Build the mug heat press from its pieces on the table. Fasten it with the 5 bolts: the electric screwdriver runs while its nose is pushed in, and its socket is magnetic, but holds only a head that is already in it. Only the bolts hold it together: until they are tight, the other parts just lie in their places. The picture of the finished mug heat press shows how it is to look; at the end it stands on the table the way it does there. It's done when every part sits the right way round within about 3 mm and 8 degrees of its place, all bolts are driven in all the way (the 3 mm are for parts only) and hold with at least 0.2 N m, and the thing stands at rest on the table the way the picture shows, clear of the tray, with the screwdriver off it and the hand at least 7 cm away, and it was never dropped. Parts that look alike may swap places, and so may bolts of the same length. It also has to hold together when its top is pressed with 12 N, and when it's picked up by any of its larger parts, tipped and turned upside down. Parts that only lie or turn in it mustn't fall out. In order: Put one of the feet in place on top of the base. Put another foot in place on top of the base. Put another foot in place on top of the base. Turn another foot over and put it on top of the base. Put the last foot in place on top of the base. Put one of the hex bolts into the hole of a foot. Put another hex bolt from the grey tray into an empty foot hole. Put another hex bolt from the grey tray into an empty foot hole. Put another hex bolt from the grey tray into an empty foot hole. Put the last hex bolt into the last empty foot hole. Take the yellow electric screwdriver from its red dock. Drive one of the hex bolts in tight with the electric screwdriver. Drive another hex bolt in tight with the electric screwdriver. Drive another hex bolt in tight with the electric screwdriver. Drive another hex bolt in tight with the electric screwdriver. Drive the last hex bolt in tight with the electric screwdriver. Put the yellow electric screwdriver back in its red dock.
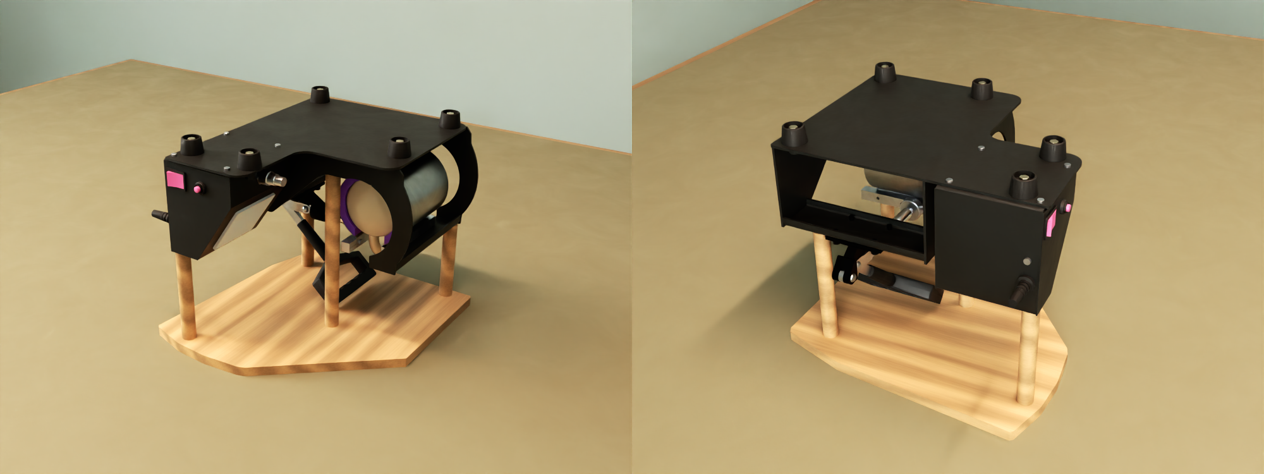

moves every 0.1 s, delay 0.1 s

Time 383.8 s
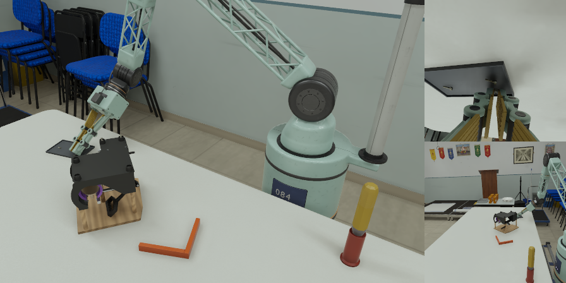C530 R376668530451564441577500436006e461505563

R505478495501498501500
R511465489503495503500
R516459482506490506500
R520456479508484510500
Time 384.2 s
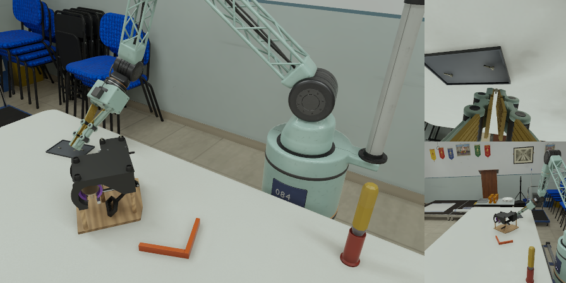C530 R379657526452564440580504440006e469494558

R520458480510480513500
R518464482510478514500
R516467483511476515500
R515470484511476515500
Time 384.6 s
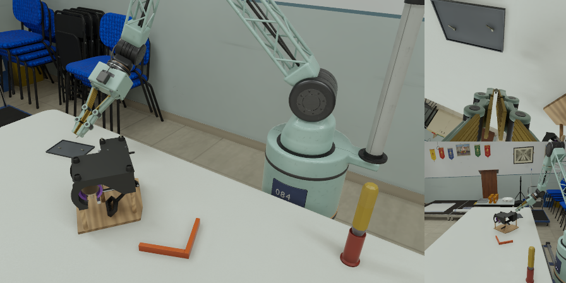C530 R387641518456565438590529466006e481482551

R515470484510476514500
R515471484510477514500
R516471484511477515500
R517471483511477515500
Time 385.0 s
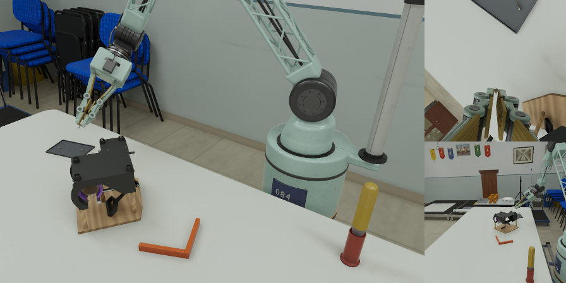C530 R394628512463566435586551503006e491473545

R518473482511477514500
R518475481511476514500
R518477480511477515500
R519479479511477515500
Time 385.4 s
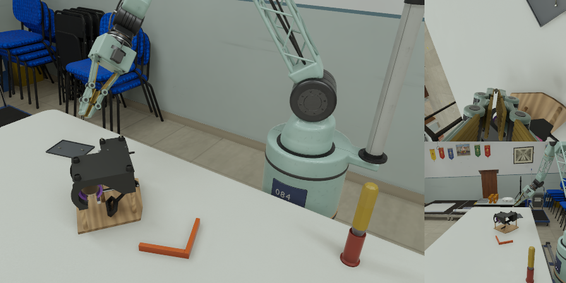C530 R402616504469570436565565540006e502465537

R522481477511477514500
R523484476511477514500
R524488474511477514500
R525493473511477514500
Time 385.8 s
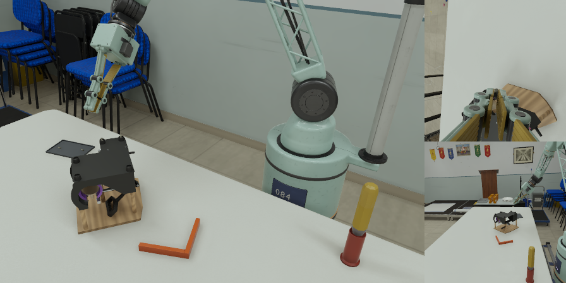C530 R411609495474574438532567567006e514458529

R526497474511478514500
R526501474511478514500
R526502474511477515500
R525503474511477515500
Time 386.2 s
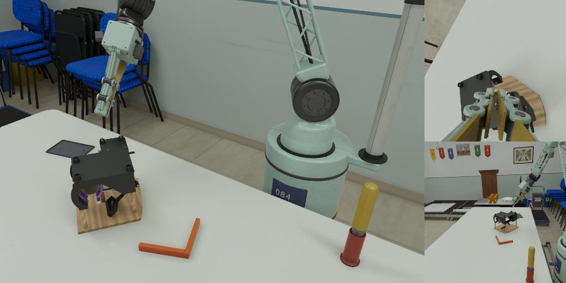C530 R422608483476579444492556582006e524454521

R526504474511478514500
R526505474511478514500
R525505474511478514500
R525506474512477514500
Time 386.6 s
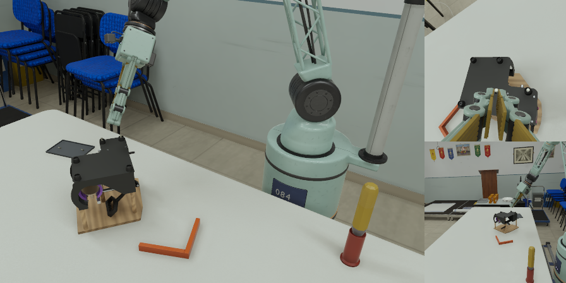C530 R433610472475582449454536581006e533451515

R527508472512478514500
R531510468510479514500
R533513466509481513500
R531515467507485509500
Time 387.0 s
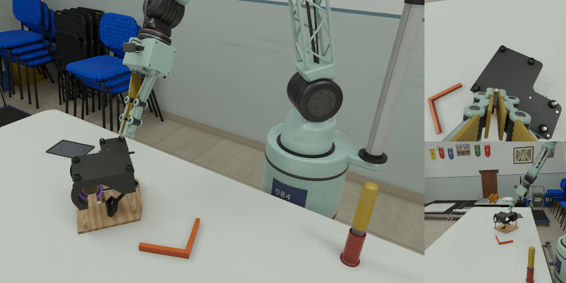C530 R445614460472585455425510566006e542449509

R527515471504490505500
R517514482501495502500
R509512491
R503507497
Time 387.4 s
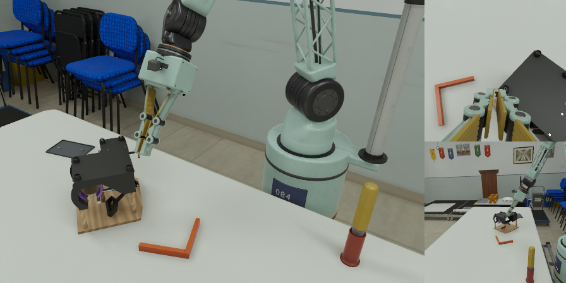C530 R455620450470586458417499556006e542449504

R501503499
R500500500
hold
hold
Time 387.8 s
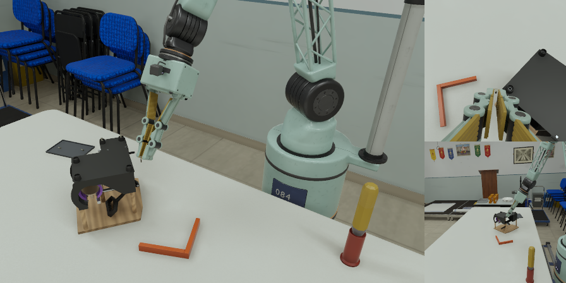C530 R455621449471585457417501556006e541449504

hold
hold
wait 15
R497500500
R489501501499500499500
